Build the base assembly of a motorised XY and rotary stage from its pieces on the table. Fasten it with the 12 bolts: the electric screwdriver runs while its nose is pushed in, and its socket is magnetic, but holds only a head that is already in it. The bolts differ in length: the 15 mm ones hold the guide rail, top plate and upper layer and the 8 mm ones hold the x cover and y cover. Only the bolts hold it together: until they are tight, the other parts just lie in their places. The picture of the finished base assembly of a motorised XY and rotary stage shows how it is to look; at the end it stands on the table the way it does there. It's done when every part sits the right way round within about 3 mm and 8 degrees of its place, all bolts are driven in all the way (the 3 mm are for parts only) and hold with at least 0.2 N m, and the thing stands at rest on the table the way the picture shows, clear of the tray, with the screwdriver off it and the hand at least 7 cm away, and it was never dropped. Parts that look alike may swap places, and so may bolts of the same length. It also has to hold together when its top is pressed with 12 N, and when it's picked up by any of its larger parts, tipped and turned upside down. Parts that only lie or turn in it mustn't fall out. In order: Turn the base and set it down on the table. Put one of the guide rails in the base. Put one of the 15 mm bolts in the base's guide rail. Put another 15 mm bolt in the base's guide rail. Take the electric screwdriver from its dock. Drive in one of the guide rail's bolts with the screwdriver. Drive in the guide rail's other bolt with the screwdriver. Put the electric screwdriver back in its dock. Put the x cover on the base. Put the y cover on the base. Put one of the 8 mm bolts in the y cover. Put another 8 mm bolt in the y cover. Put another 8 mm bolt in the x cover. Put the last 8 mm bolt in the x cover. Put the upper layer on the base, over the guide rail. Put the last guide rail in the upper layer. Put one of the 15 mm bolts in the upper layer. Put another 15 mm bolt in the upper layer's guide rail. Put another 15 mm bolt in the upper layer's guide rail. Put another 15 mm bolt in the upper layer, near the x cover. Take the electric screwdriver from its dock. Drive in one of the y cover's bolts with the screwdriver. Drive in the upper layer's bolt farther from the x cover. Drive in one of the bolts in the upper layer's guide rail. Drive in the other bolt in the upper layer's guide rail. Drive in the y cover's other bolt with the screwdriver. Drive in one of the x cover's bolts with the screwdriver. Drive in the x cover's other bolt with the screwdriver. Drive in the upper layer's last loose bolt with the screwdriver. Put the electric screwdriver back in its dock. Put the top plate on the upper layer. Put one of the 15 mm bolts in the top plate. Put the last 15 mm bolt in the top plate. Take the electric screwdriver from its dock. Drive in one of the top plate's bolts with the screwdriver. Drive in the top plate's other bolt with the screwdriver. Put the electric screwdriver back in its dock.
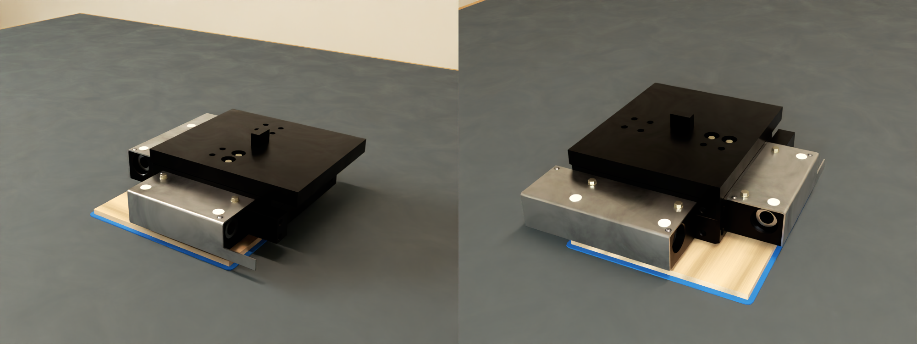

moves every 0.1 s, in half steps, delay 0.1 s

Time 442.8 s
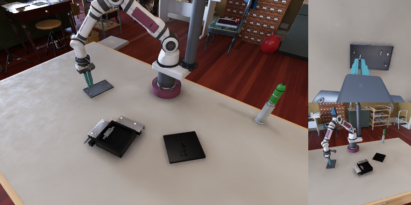C543 R416652444504600496577499564006

R544482399472500471500
R546484396468498470500
R543484395465498469500
R542484393465500467500
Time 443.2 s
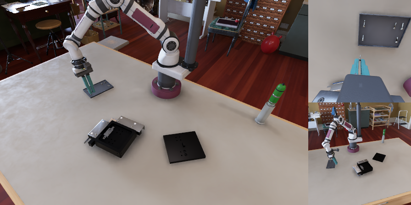C543 R425648423524595478575496566006

R542484391463500467500
R544486390463500467500
R546486392460500466500
R547488394460500464500
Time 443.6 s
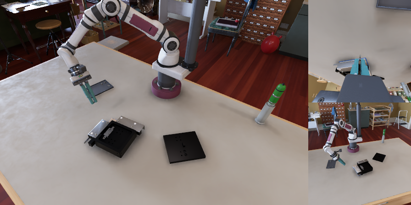C543 R434645400545578456574495567006

R547486395460500464500
R548486397460500466500
R544486397460500466500
R540486398460500466500
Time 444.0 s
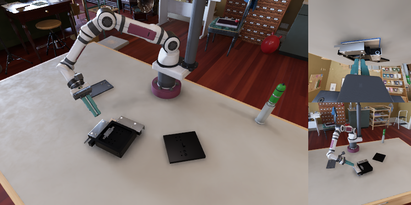C543 R444642378562550439572496569006

R537486403461500470500
R535494416465500475500
R525510440473502481500
R514524464484502488500
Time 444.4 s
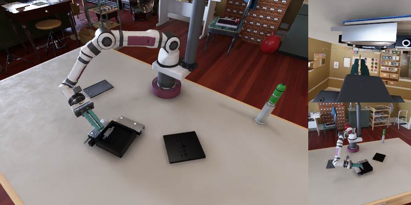C543 R451640358570520432570499572006

R505532484
R501530496
R499522498500502500500
R500512500
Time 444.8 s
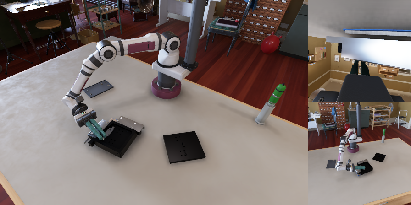C543 R452646355570514430570501571006

hold
hold
hold
hold
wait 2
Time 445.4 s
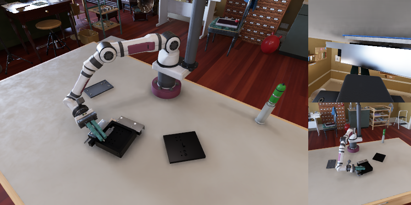C543 R452647355570514430571501571006

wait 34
R499502498499500502500
R501504498
R501502498499498502500
hold
R500500500
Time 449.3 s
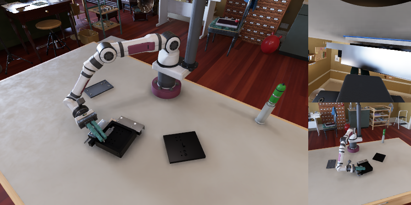C543 R453647355570514430570502571006

hold
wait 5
R500502500
hold
R500502500
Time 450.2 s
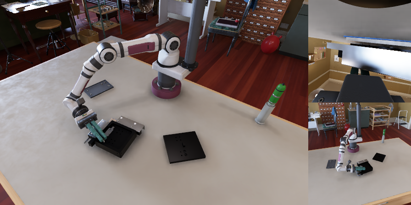C543 R453648355570514430570502571006

hold
R500502500
hold
R500502500
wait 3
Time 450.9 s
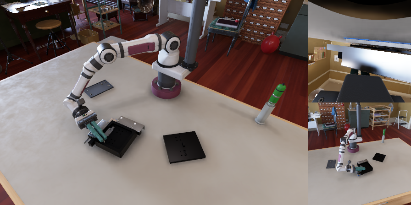C543 R453648355570515430570502571006

R500502500
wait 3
R500502500
hold
hold
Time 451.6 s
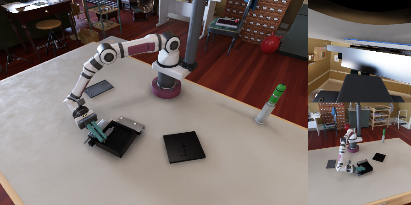C543 R453649355570514430570502571006

hold
hold
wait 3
R500500500500500500515
R500500500500500500505
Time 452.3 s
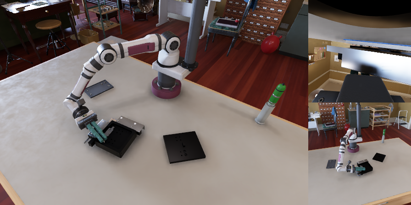C543 R453649355570514430570502571012

hold
hold
hold
hold
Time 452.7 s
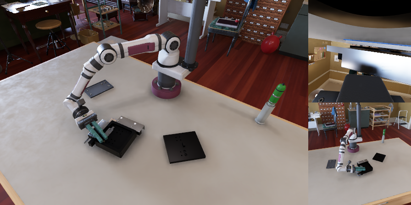C543 R453649355570514430570502571011

hold
hold
hold
hold
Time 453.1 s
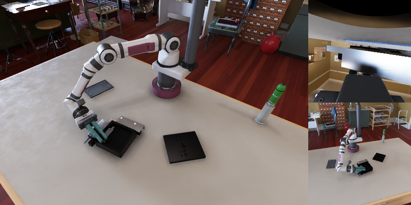C543 R453649355570514430570502571011

hold
hold
hold
hold
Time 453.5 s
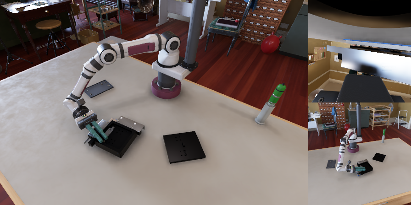C543 R453649355570514430570502571011

hold
hold
hold
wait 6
R500490500
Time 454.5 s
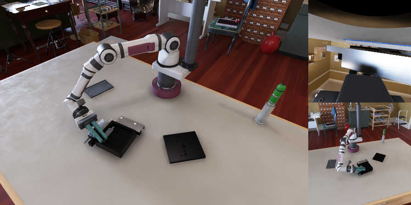C543 R453649355570514430570502571011

R500474500500500500507
R495470516507502504500
R490480543517502507500
R482492570527502513500
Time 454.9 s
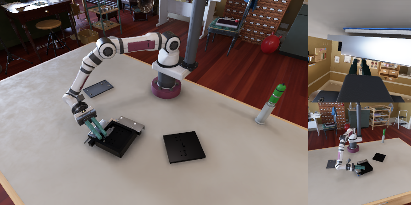C543 R452644359569520430571500570018

R476502593533502519500
R473508604537500526500
R472508607538500528500
R473506609538500528500
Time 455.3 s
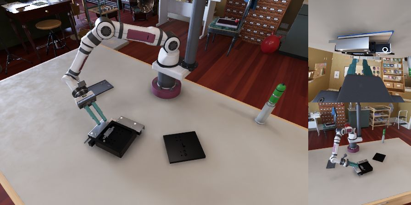C543 R446645380561548437574495568018

R471506611539500530500
R469508612539498530500
R470510614537498531500
R470510614537500531500
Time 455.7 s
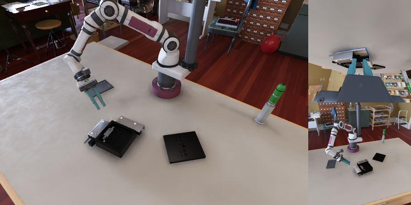C543 R440646403547574453576494565018

R470506614537500531500
R469506612537500531500
R471508611535500531500
R470508614532502530500
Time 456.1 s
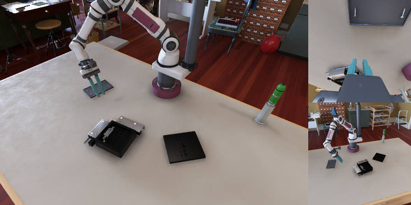C543 R434648430525593475578496562018

R468508614532502528500
R469508612531502526500
R471508609529504525500
R474514598524504522500
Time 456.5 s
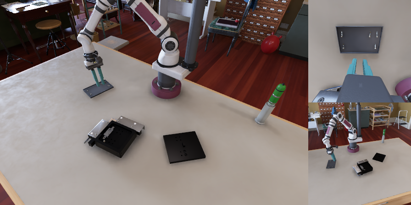C543 R429649451509599491580498559018

R482524577518502518500
R489532547512500511500
R496534520
R498526507
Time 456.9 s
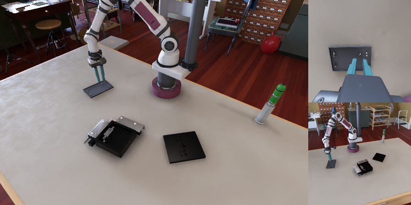C543 R426655461501600499581500559018

R499512502502500501500
R500502500
hold
hold
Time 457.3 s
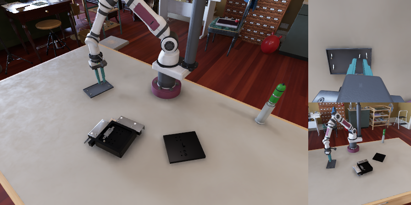C543 R426657462500600500581500559018

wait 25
R500506500500500500494
R500518500500498500500
R498522501
R498518501501498502500
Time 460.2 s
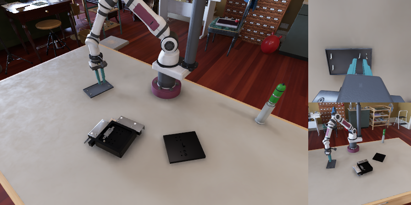C543 R426659462500600500581500559012

R500514500
R502510499
R501506502
hold
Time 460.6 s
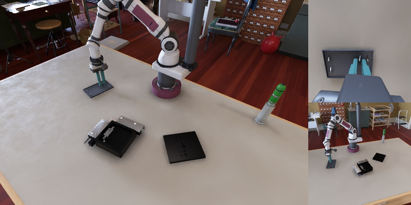C543 R426662462500600500580500560012

hold
R500502500500500500488
hold
hold
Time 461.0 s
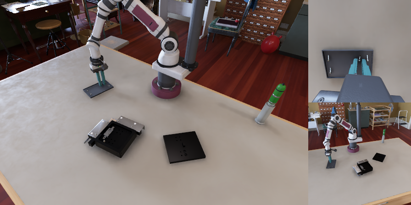C543 R426662462500600500580500560011

hold
hold
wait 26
R500496500
R499480498
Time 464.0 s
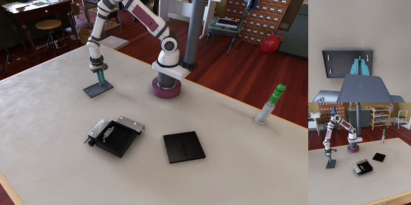C543 R426662462500600500580500560006

R501462491499500498500
R506452477496500495500
R511454455489500491500
R520466423479502486500
